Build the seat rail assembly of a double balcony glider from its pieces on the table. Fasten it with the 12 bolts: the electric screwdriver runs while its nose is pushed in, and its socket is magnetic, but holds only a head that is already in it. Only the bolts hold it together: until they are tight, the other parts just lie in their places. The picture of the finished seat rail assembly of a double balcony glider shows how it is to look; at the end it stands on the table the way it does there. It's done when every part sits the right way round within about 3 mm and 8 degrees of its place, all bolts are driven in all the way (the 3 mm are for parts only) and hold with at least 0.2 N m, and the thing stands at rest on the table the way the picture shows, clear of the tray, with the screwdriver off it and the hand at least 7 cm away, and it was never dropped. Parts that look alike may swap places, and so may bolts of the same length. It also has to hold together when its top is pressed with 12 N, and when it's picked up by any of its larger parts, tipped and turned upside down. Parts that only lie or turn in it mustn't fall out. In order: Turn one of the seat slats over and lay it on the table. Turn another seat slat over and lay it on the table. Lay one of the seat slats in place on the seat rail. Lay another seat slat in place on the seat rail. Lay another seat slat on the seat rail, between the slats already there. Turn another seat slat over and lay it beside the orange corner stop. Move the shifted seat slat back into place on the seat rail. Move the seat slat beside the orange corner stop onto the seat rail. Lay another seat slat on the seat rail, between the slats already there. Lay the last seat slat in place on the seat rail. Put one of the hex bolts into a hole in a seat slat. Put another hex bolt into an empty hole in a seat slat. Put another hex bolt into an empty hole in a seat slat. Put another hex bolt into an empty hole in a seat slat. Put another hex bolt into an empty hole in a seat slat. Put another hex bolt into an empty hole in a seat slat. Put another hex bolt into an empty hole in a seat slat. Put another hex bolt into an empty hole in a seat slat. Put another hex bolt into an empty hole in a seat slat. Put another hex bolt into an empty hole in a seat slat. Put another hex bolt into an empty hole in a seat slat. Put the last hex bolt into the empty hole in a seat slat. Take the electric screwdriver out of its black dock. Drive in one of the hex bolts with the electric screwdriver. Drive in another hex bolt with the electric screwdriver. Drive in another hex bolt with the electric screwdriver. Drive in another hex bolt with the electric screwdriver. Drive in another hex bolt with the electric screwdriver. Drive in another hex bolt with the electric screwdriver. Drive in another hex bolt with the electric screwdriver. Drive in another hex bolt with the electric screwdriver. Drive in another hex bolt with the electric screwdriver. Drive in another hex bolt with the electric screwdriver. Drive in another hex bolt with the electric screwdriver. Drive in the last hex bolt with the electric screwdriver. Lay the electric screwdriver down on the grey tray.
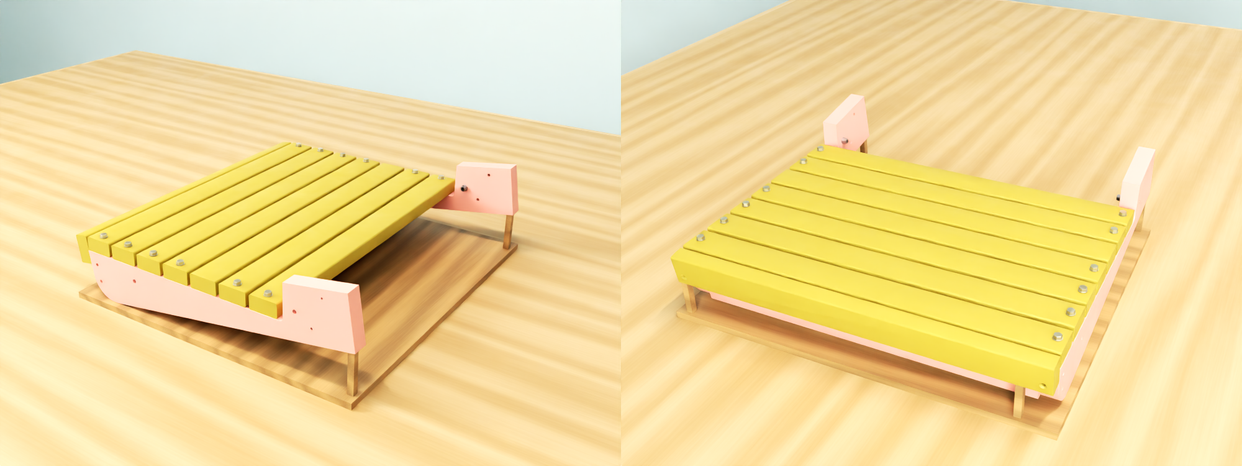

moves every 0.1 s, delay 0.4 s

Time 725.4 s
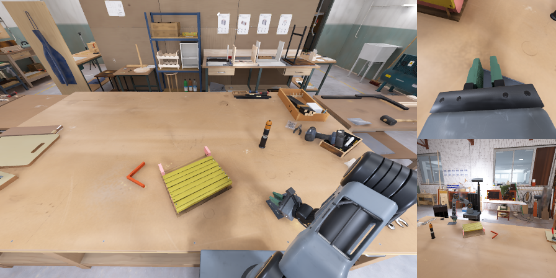C540 R582674344450542576574474562017e593570296

R508511494
R503508498
hold
hold
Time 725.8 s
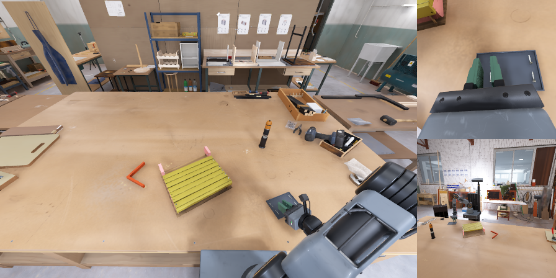C540 R591678336464544582592499540017e601573289

hold
hold
hold
hold
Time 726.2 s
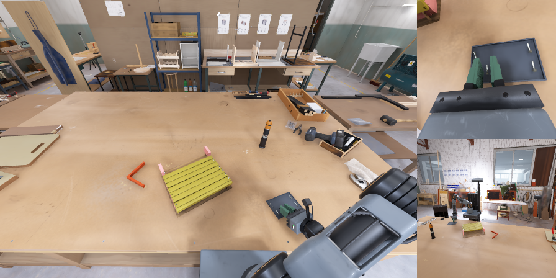C540 R593681335465544583592501539017e602575289

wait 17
R500500500500500500494
R499501500
hold
R499502499500500500504
R499502499
R500503500
R500504500
R500504500
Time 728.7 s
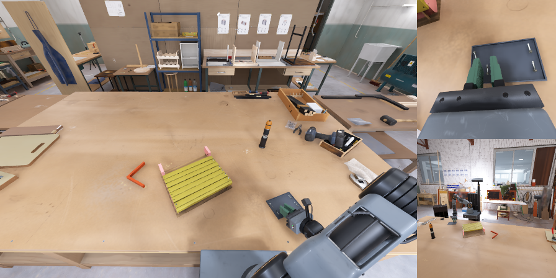C540 R592682335465544583592501539011e602575289

R500503500
hold
hold
hold
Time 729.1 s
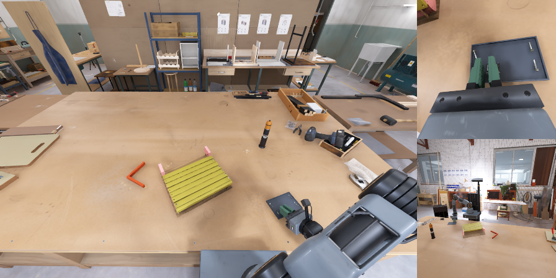C540 R592683335465544583592501539011e603577290

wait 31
R500500500500499500489
hold
R500500500500500500500
hold
hold
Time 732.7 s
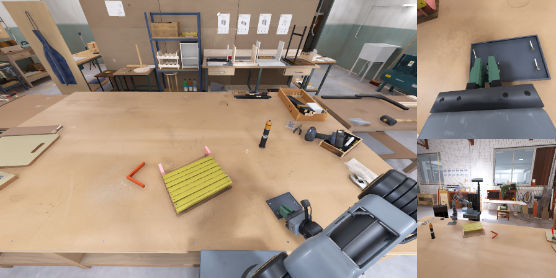C540 R592683335464544583592500539011e604577290

hold
R499499500
R499496500
R499491501
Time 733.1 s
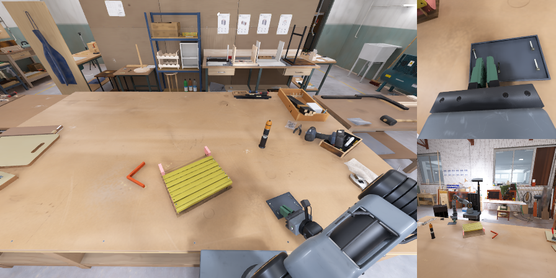C540 R592683335464544583592500539006e604577290

R497486501500499500500
R490485501499496501500
R482486500498491503500
R474489500496485504500
R468491499494480505500
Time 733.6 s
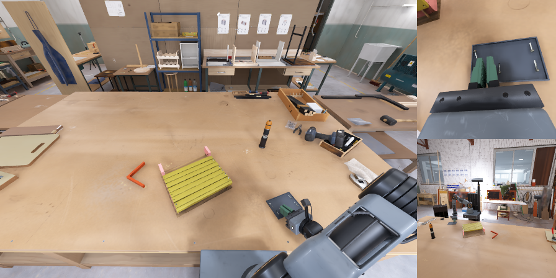C540 R592681335464544582592501539006e601574289

R463492499492476506500
R460493499490474505500
R458493499489473503500
R457492498488473501500
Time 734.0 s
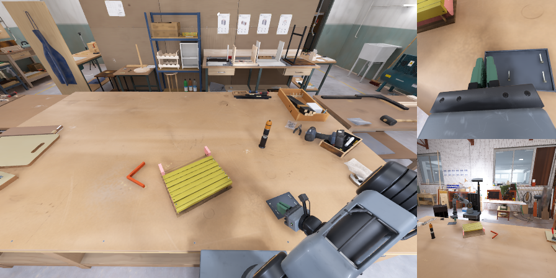C540 R583675335449546573584507554006e595569291

R458492497487473498500
R459493497487474496500
R459493497487475494500
R459493498488475492500
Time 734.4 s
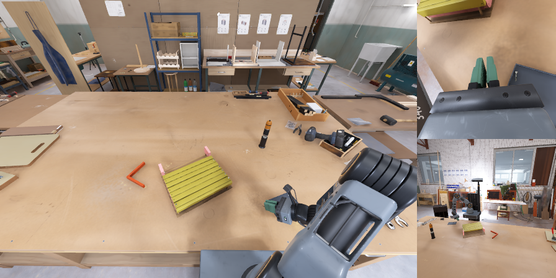C540 R565672334424551540557521580006e584565299

R460493498490476490500
R461493498491477488500
R461493498492478485500
R460494500494478483500
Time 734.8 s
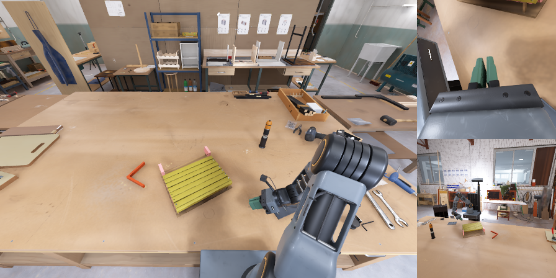C540 R547669333421561498525536590006e568561305

R458494501497478482500
R457494502499479481500
R458493502502480480500
R458494502506480480500
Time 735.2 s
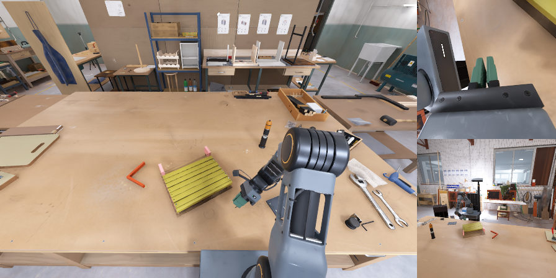C540 R530666332442573464502545589006e550557307

R458495503509481481500
R456495504512482482500
R454496504515483483500
R453496505518484486500
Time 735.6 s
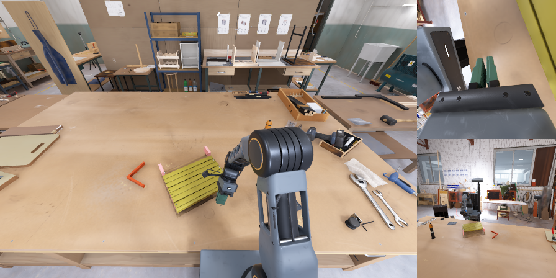C540 R514664333475584452489547588006e537557305

R452497507520485489500
R453497509521485491500
R456499509521487494500
R457501508519489497500
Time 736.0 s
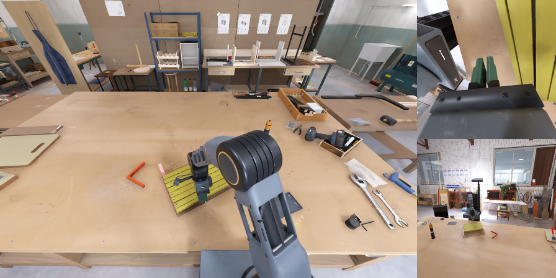C540 R492661335516594469474534590006e517558298

R463505506514491499500
R471509504509494500500
R482510503
R493509501
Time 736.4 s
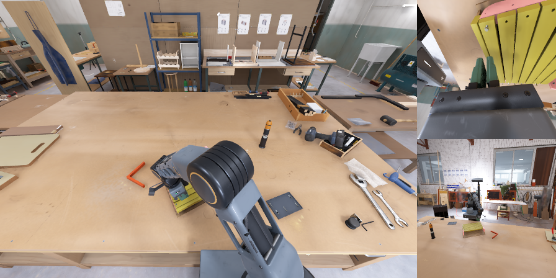C540 R472661339531595504458510590006e505561293

R499506500500500501500
hold
R501500500
hold
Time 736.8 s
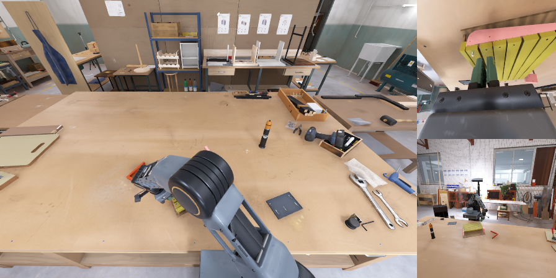C540 R461664341531594517451500587006e500566293

hold
hold
hold
hold
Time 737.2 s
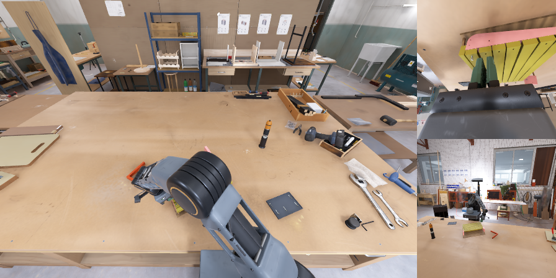C540 R461665341530594517451500587006e500566293

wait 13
R500501500
R499503499
R497504498
R497505498
R498505498
R498505499
R498505499501500500500
R499505499
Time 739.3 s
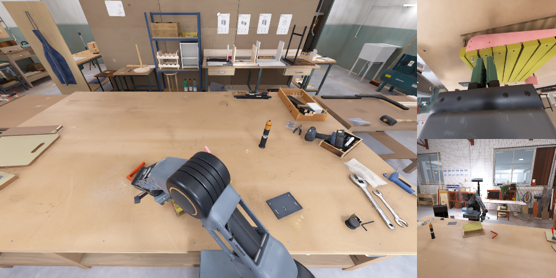C540 R460666340530594517451500587006e499567293

R500504500
R501503500
hold
R500501500
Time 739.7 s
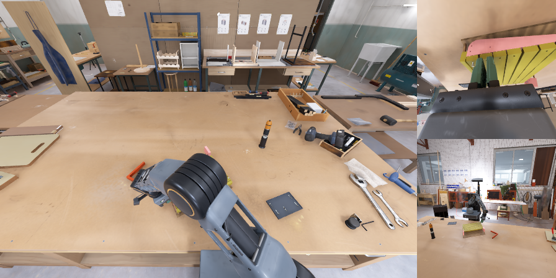C540 R460668340530594517451499587006e498568293

hold
R500501500
hold
hold
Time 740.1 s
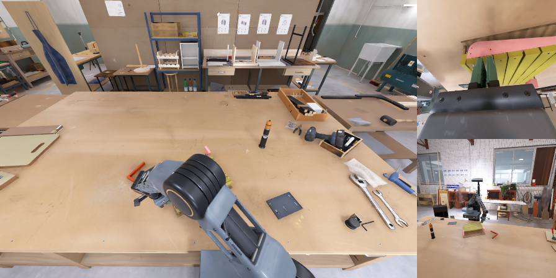C540 R460670340530594518451499587006e497568294

R500501500
hold
R500501500
hold
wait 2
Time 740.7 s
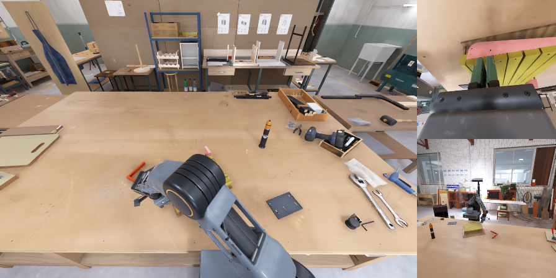C540 R460670340530594518451499587006e497568294

R500501500
hold
R500502500
R500502500
R500503500
R500503499
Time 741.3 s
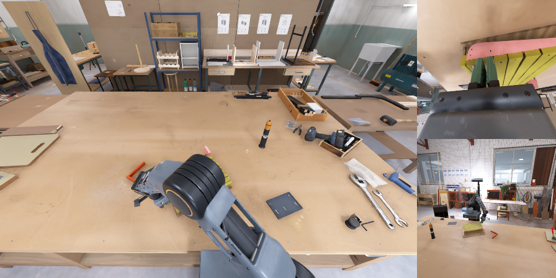C540 R460671340530594518451499587006e497569294

R501503499
R501503500
hold
R500500500
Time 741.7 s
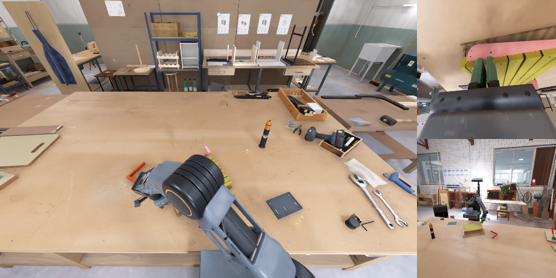C540 R460672340530594518451499587006e496569294

hold
hold
hold
hold
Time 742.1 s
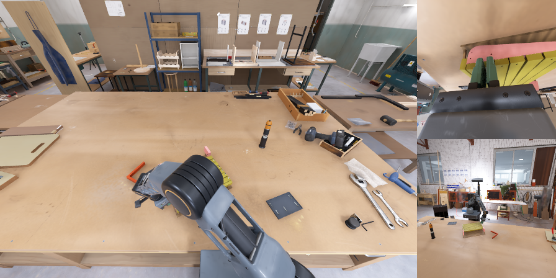C540 R460673340530594518451499587006e496570294

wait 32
R500500500500500500514
R500500500500500500505
hold
hold
hold
hold
R500499500
R500496500
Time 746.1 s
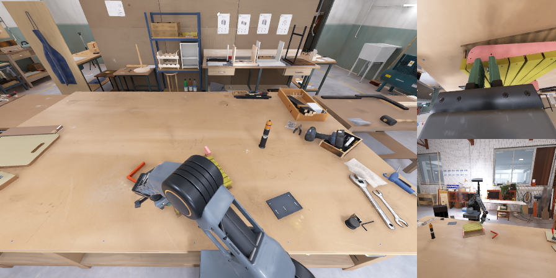C540 R460673340530594518451499587015e496570294

R502490500499501500506
R508482499497502500500
R516476498494503500500
R526474496489507501500
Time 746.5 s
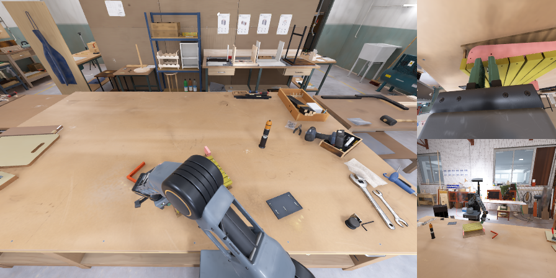C540 R460672340530594518451499587011e496569294

R534476495484511502500
R541481494480514504500
R544486493478516507500
R545491493479517510500
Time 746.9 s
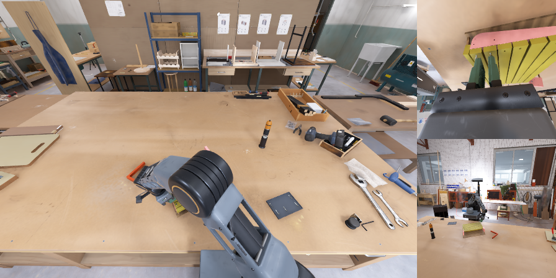C540 R466663339530595507457507590017e503563293

R545494493481518513500
R545497494483518516500
R544499495486519517500
R544501496490519518500
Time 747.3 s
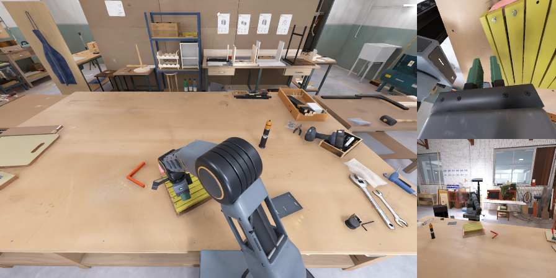C540 R485656336517595473475531592017e516557297

R544502498493519519500
R543504499496520520500
R542505501499521519500
R543506501502521518500
